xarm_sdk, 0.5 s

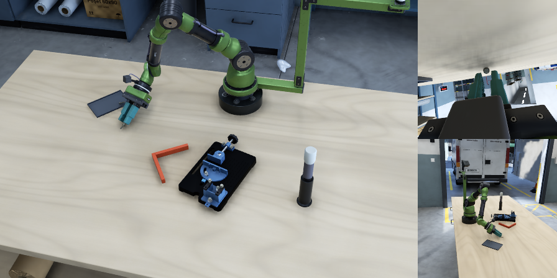R 220 -394 26, 79 -30 -54, 36 93 0, 16. Camera 1487 334 1287, -68 -22 -70, -26 97 -5
arm.set_servo_cartesian([220.1, -394.0, 26.2, 179.9, 57.5, 159.1])
arm.set_gripper_position(143)

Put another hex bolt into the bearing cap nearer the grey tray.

arm.set_servo_cartesian([228.7, -397.5, 18.6, 180.0, 57.5, 159.1])
